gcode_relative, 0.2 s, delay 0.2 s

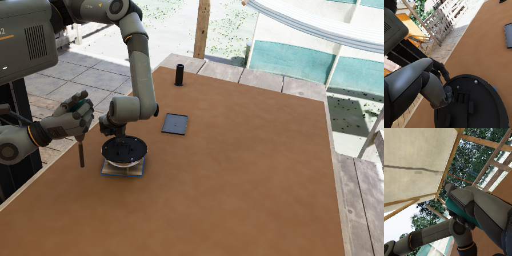R 517 -105 1084, -1 95 32, 98 -4 17, 0, tips 69 94 78, 24 36 85, 6 25 70, -12 22 63. L 457 49 840, -5 7 -100, 91 -41 -7, 3, tips 17 -33 108, 25 -61 109, 6 -44 75, -13 -40 67. Base. Camera 1046 -617 1478, -35 76 -55, 87 48 10

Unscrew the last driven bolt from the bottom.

T2 G91 G1 X-0.4 Y2.4 Z0.6 A-0.1 B-0.1 C-7.7 S3.2
